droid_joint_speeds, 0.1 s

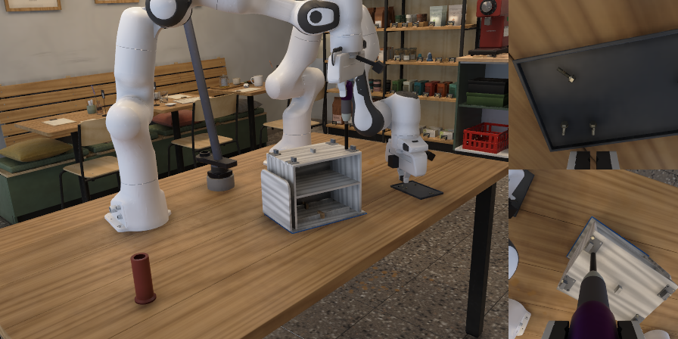R joints 48 12 -3 97 0 70 30, 497 86 1130, 0 0 -100, 26 -96 0, 36. L joints 11 23 -8 140 10 17 -126, 536 353 804, 0 0 -100, 87 -50 0, 5. Camera 1325 -1063 1343, -70 65 -30, 69 72 -6

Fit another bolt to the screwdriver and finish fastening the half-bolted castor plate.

[0.00, 0.00, 0.00, 0.00, 0.00, 0.00, 0.00, 0.67, 0.00, 0.00, 0.00, 0.00, 0.00, 0.00, 0.00, 0.91]
